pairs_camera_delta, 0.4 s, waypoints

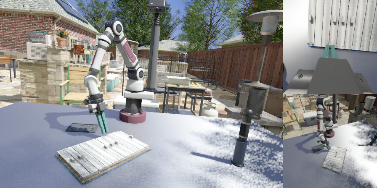R -171 173 820, 25 97 6, -69 22 -69, 6. Camera 396, 7 -97 -21

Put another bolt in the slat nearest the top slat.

position x=-1 y=+5 z=+1 rotation rx=-0.1 ry=+0.0 rz=+0.0 grip=-6
